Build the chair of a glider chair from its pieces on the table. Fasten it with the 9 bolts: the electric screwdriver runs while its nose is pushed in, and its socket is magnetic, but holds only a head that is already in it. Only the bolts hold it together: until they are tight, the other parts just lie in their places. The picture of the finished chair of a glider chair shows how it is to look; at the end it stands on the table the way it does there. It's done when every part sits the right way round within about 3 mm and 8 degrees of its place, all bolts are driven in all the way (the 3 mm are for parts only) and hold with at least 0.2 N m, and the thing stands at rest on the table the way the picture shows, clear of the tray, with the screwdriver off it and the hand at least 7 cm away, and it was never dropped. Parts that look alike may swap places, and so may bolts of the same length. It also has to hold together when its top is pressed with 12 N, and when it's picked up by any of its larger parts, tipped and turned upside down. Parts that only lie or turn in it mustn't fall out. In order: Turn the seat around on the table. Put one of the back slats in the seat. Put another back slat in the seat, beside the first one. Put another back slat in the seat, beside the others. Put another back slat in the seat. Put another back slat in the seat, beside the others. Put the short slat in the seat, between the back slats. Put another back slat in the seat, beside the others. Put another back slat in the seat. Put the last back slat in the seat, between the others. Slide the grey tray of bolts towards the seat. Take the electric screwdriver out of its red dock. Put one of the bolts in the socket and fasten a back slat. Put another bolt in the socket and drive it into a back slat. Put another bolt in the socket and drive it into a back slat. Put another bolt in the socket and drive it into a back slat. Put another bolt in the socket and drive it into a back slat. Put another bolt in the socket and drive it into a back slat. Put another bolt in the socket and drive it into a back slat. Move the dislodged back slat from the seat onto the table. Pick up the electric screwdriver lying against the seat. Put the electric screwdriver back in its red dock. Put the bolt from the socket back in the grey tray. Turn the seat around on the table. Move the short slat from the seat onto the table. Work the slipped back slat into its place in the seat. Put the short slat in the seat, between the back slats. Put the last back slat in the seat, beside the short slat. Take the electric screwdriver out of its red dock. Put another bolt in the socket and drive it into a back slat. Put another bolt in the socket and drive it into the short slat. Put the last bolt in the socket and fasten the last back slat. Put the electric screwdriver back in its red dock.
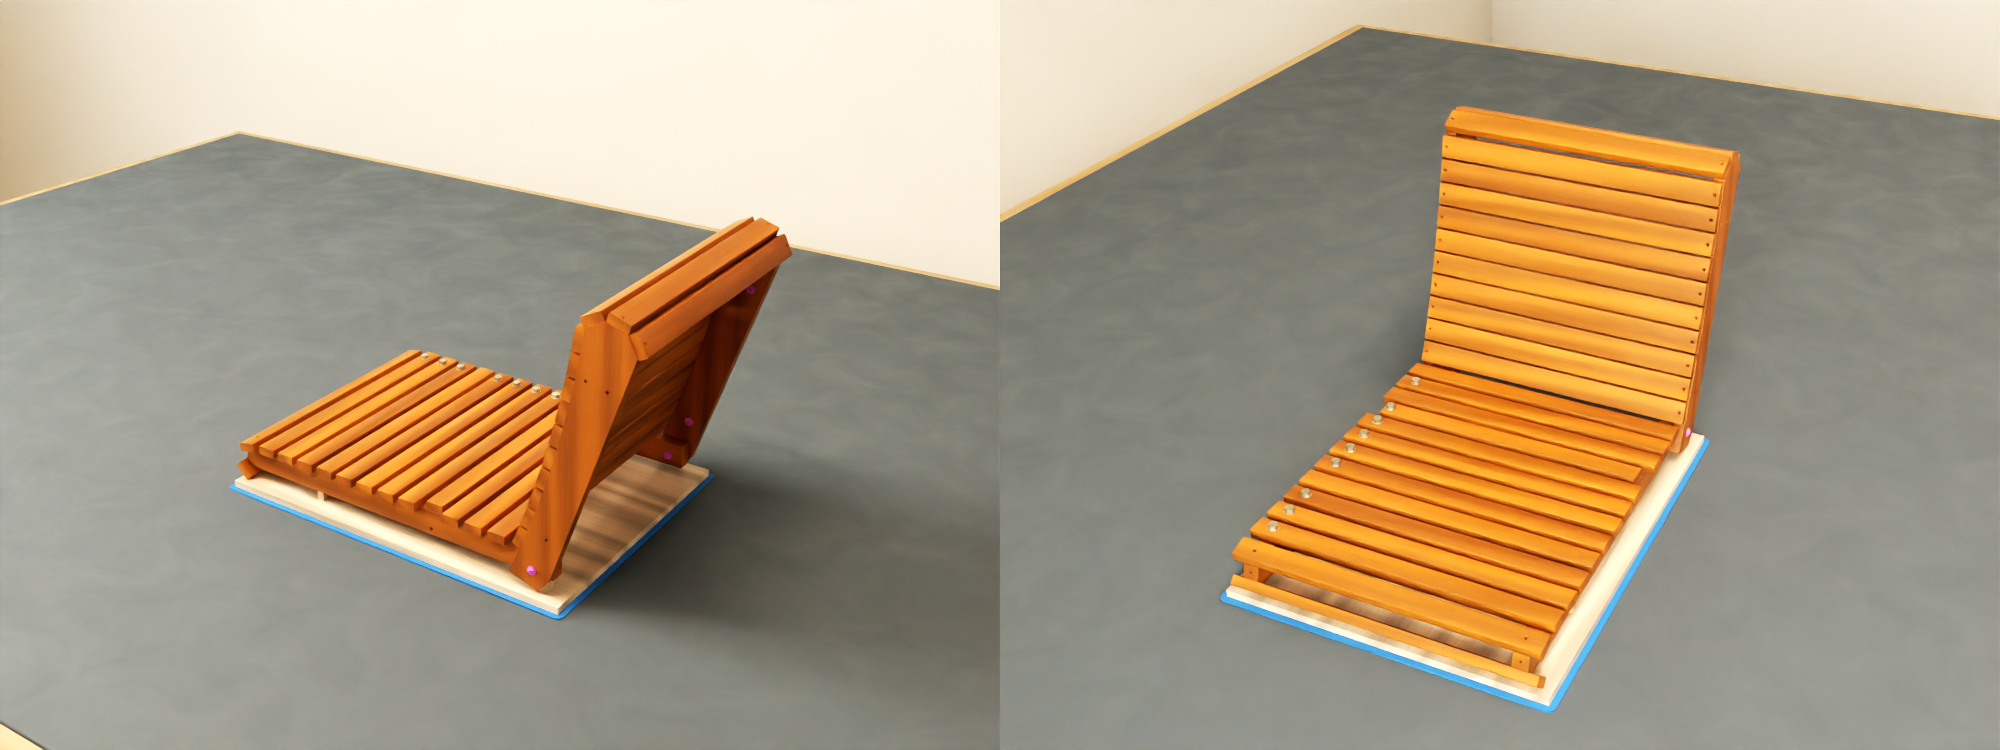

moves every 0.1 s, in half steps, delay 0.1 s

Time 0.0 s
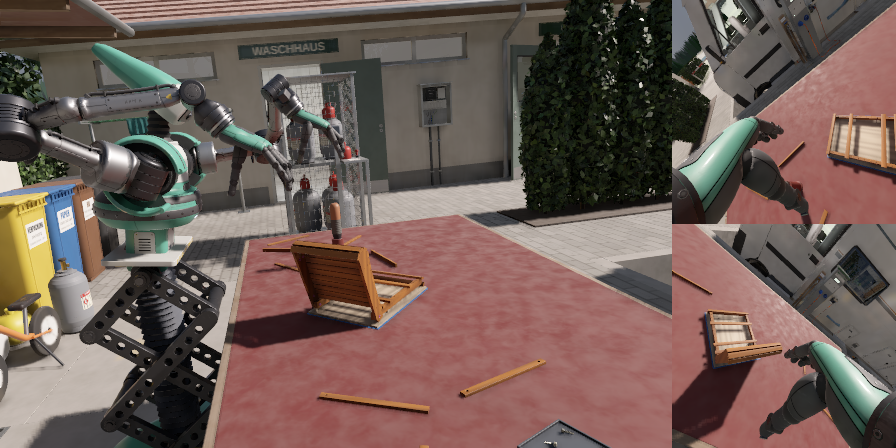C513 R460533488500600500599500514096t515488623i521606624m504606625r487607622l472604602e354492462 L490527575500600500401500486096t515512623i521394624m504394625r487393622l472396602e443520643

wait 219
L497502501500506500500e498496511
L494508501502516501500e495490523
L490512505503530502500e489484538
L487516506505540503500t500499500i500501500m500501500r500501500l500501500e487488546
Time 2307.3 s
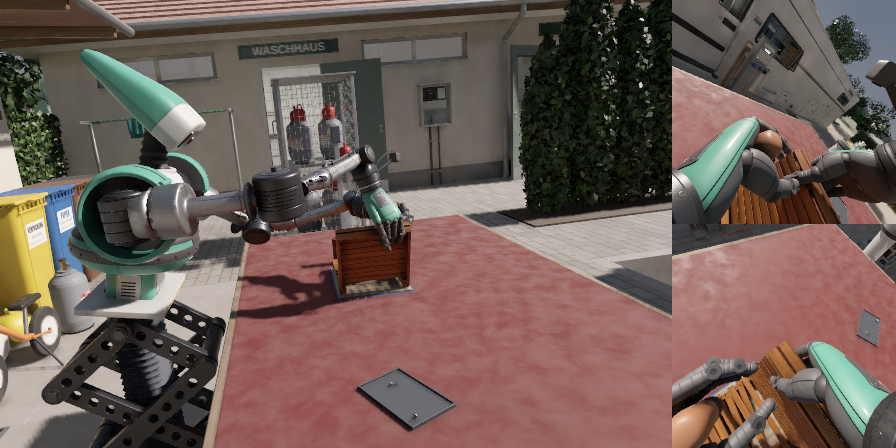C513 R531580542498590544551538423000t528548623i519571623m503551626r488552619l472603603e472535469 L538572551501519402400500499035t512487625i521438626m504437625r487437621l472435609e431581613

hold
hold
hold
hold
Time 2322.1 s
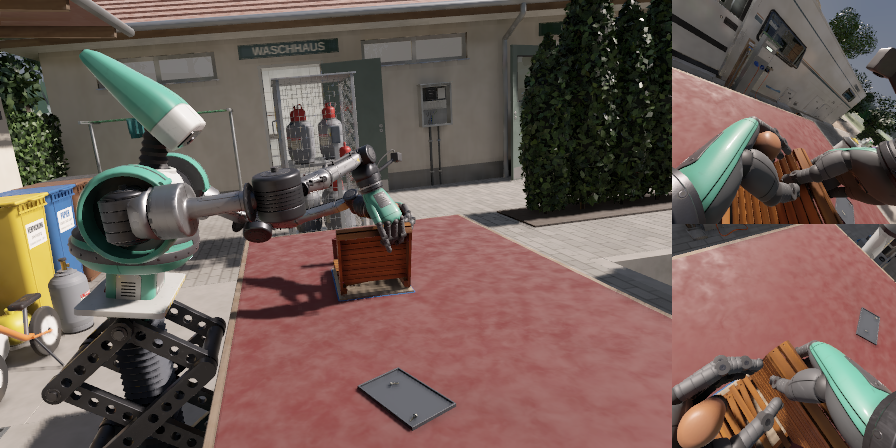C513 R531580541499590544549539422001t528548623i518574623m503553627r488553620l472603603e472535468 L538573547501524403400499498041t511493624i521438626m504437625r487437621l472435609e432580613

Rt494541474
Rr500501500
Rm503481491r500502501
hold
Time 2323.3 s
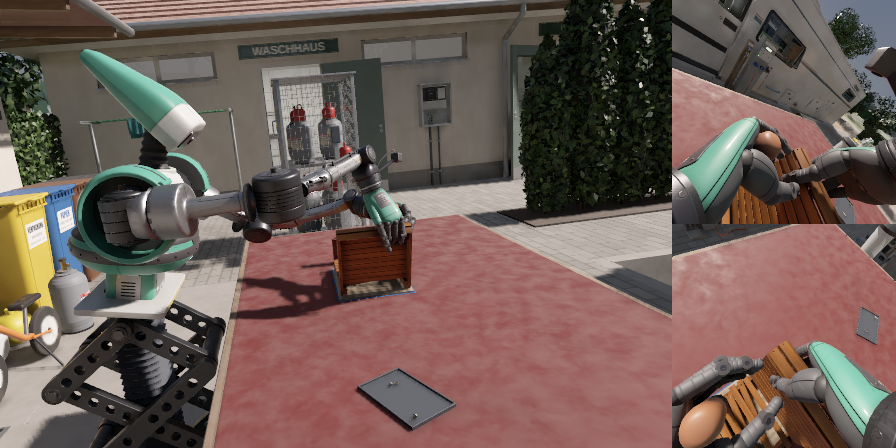C513 R531580540499590544549539422000t528549623i518575623m503553627r488552619l472603603e472535468 L538573547501524403400500498039t511492624i521438626m504437625r487437621l472435609e432580612

Rr500500501
hold
R494496524r500501501
Rr500504501
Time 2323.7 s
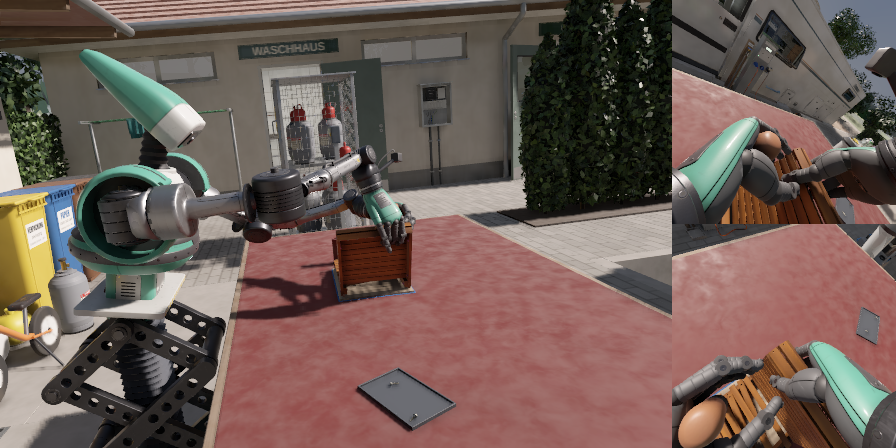C513 R531580540499589545549539422001t528548623i518575623m503553627r488552620l472603603e472535468 L538573547502524403400500498039t511492624i521438626m504437625r487437621l472435609e432580612

Rr500505501
Rr500502500
Rr501496498
hold
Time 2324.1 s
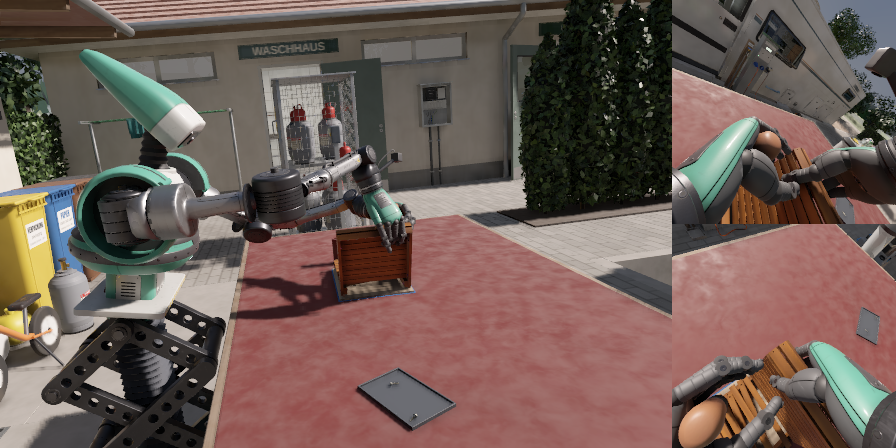C513 R531580540499589545549539422001t528548623i518575623m503553627r488556621l472603603e472535468 L538573547502524403400500498039t511491624i521438626m504437625r487437621l472435609e432580612

Rr500497499
hold
Rr500499500
hold
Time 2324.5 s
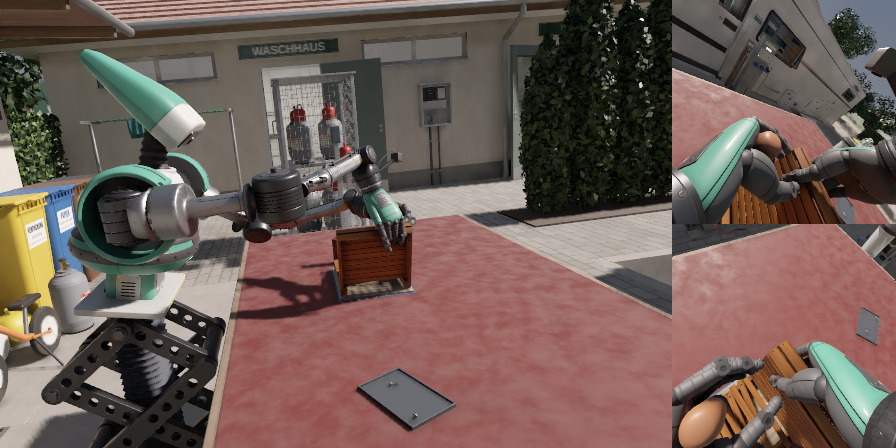C513 R531580540499589545549539422001t528548623i518575623m503553627r488552619l472603603e472535468 L538573547501524403400500498039t511491624i521438626m504437625r487437621l472435609e432580612

Rr500501501
hold
hold
Rr500502501
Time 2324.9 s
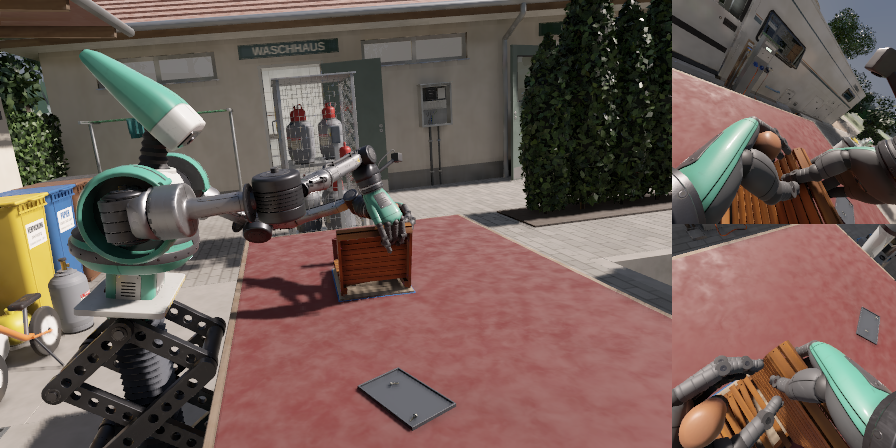C513 R531580540499589545549539422001t528548624i518575623m503553627r488553620l472603603e472535468 L538573547501524403400500499038t511491624i521438626m504437625r487437621l472435609e432580612

hold
hold
hold
hold
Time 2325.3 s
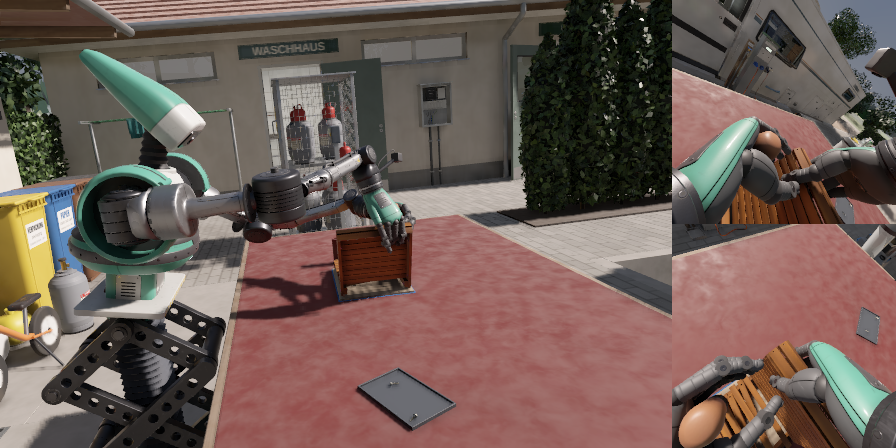C513 R531580540499589545549539422001t528548624i518575623m503553627r488554621l472603603e472535468 L538573547501524403400500499038t511490624i521438626m504437625r487437621l472435609e432580612

hold
hold
hold
hold
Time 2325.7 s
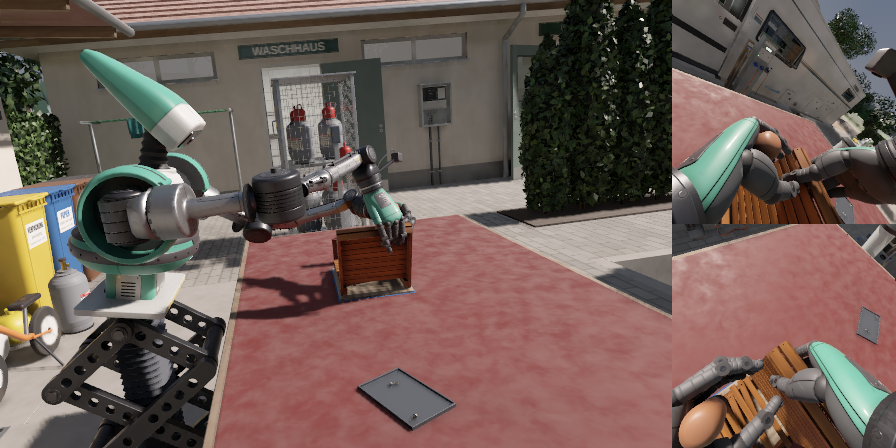C513 R531580540499589545549540422000t528549623i518575623m503553627r488555621l472603603e472535467 L538573547501524403400500498038t511490624i521438626m504437625r487437621l472435609e432580612

Rm503479490r500499499
hold
hold
Rr500499500
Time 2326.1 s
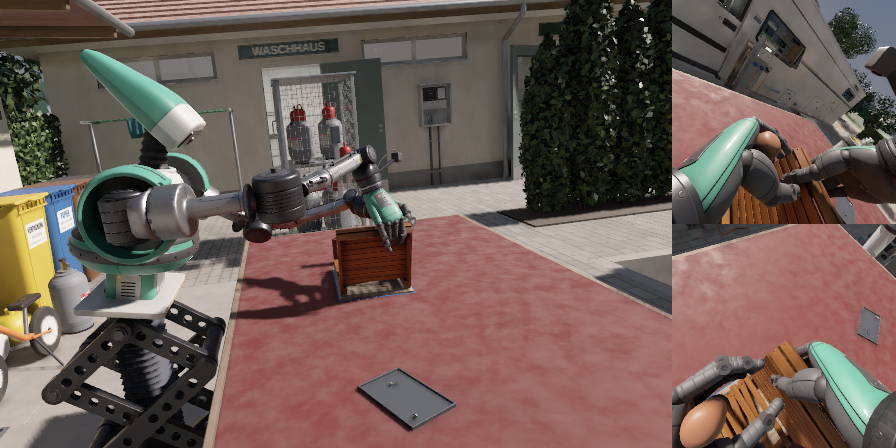C513 R531580540499589545549540422000t528550623i518575623m502554627r488554620l472603603e472535468 L538573546501525403400500499042t511494624i521438626m504437625r487437621l472435609e433580612

hold
hold
Rr500501500
Rr500502500
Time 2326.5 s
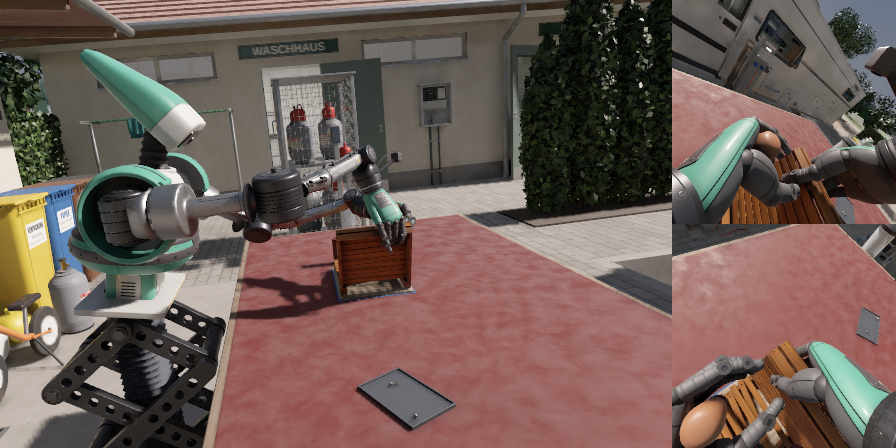C513 R531580540499589545549539422000t528550623i518575623m502553627r487553621l472603603e472535468 L538573546501525403400500499041t511494624i521438626m504437625r487437621l472435609e433580612

hold
Rr501500500
Rr501499500
hold
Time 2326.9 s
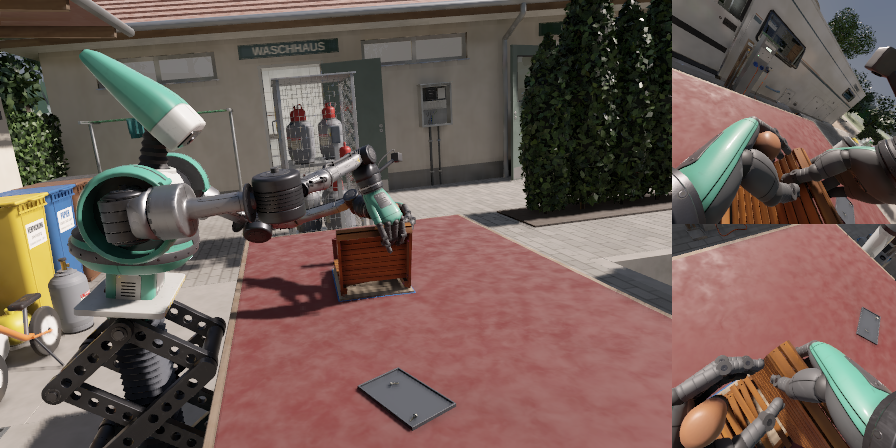C513 R531580540499589545549539422000t528550623i518575623m502553627r488553620l472603603e472535468 L538573546501525403400500499041t511493624i521438626m504437625r487437621l472435609e433580612

hold
hold
hold
hold
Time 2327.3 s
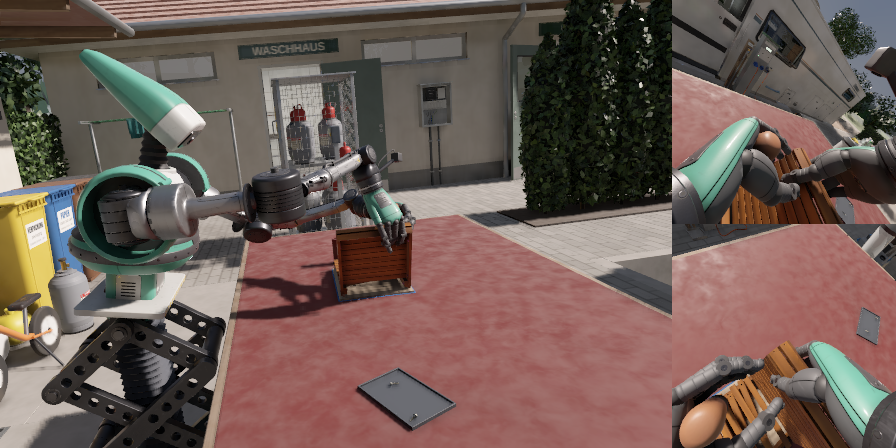C513 R531580540499589545549539422000t528550623i518575623m502553627r488554620l472603603e472535468 L538573546501525403400500499041t511493624i521438626m504437625r487437621l472435609e433580612

hold
Rr500499500
hold
hold
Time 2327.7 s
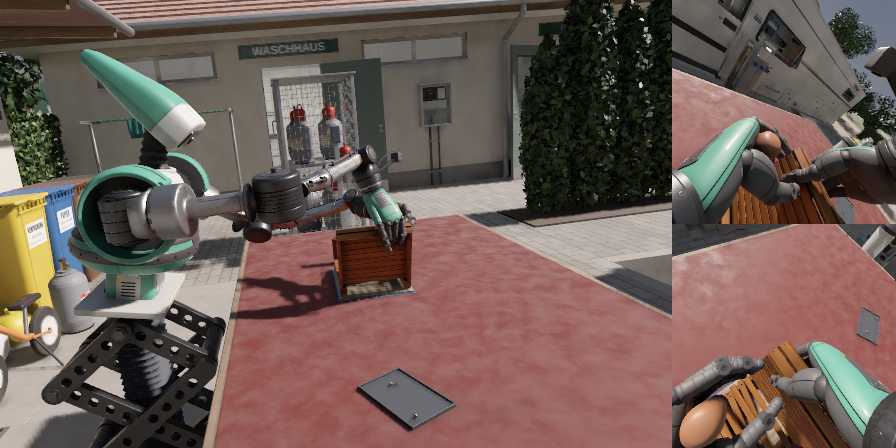C513 R531580540499589545549539422000t528550623i518575623m502553627r488554620l472603603e472535468 L538573546501525403400500499040t511493624i521438626m504437625r487437621l472435609e433580612

Rr500501500
Rr500502500
hold
Rr501500500
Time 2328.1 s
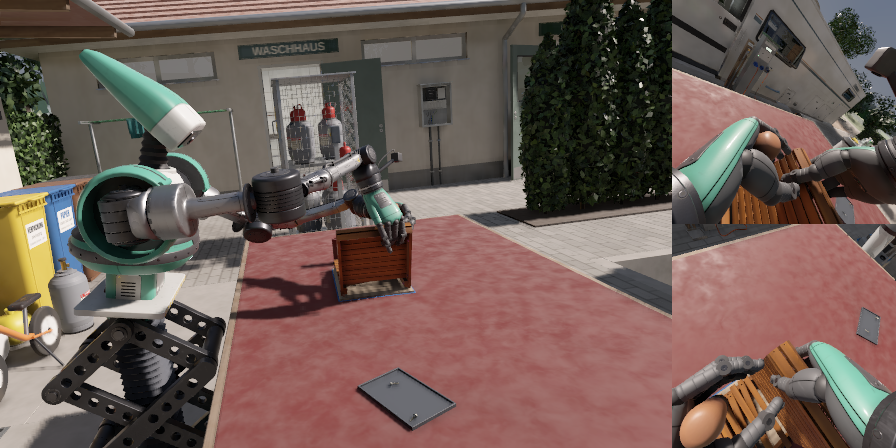C513 R531580540499589545549539422000t528550623i518575623m502553627r487554620l472603603e472535468 L538573547501524403400500499040t511492624i521438626m504437625r487437621l472435609e432580612

Rr501499500
Rr501498500
hold
Rr500499500
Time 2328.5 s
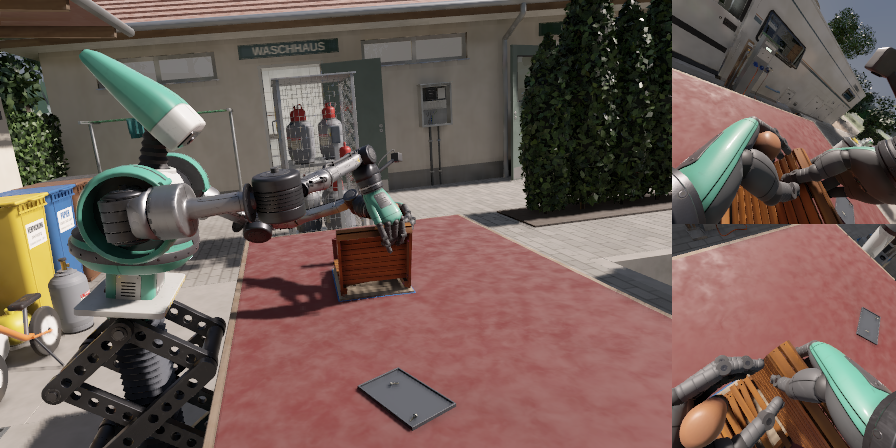C513 R531580540499589545549539422000t528550623i518575623m502553627r488554620l472603603e472535468 L538573547501524403400500499040t511492624i521438626m504437625r487437621l472435609e432580612

hold
Rr501500500
Rr500501500
Rt495537475m503483491
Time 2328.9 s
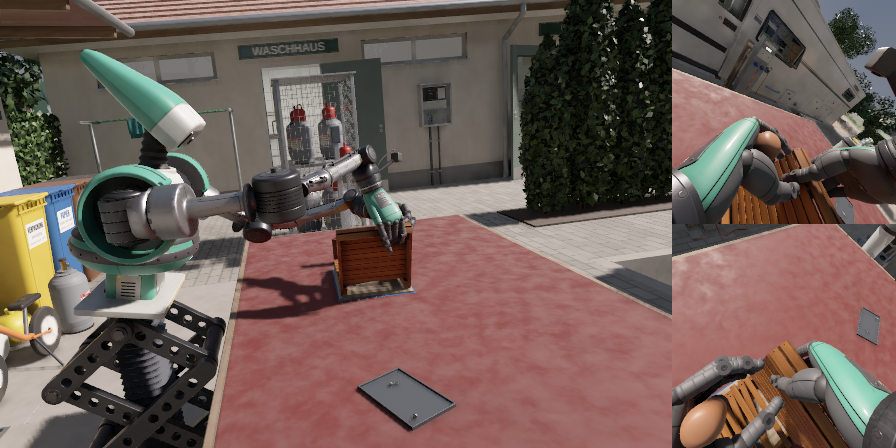C513 R531580540499589545549539422000t528550623i518575623m502553627r487554621l472603603e472535468 L538573547501525403400500499041t511494624i521438626m504437625r487437621l472435609e432580612

Rr501497499
Rt494537475m503481490
hold
hold
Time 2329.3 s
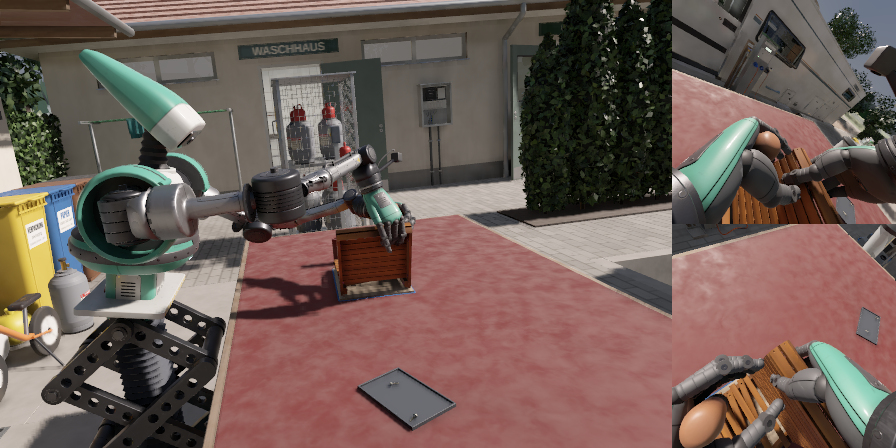C513 R531580540499589545549540422000t529550623i518575623m503554627r488553620l472603603e472535468 L538573546502525403400500498043t511495623i521438626m504437625r487437621l472435609e432580612

Rm502480491r500501500 Lt504474501
hold
hold
Rr500498499
